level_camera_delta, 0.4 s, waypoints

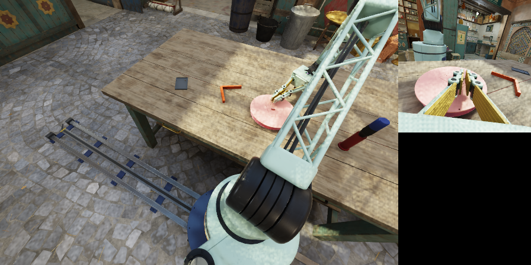R 408 586 616, -83 19 -52, -53 0 84, 6. Base. Camera 664, 0 83 56, 100 0 0

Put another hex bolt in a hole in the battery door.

R499503500499500500494 B500500500
